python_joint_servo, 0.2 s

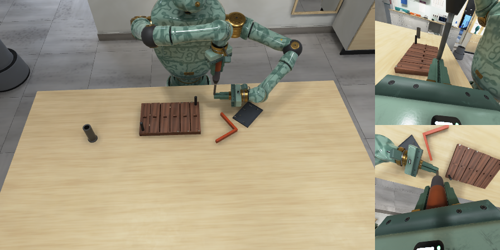R joints 134 -11 -84 70 -107 124 10, 440 121 302, 1 0 -100, 50 -86 1, 34. L joints 91 66 -102 111 -18 56 -129, 442 130 132, -8 -99 -9, -100 8 0, 3. Torso joints 190. Base. Camera 1361 -21 1190, -58 0 -82, 2 100 -1
right.servo_j([2.334, -0.184, -1.472, 1.213, -1.875, 2.164, 0.178])
right.gripper.move(0.034)
left.servo_j([1.584, 1.159, -1.776, 1.939, -0.311, 0.975, -2.247])
left.gripper.move(0.003)
torso.move(0.190)
base.move(0.000, 0.000, 0.000)

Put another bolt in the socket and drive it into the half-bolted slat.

right.servo_j([2.328, -0.182, -1.471, 1.218, -1.876, 2.160, 0.186])
right.gripper.move(0.000)
left.servo_j([1.573, 1.156, -1.772, 1.932, -0.305, 0.981, -2.260])
left.gripper.move(0.017)
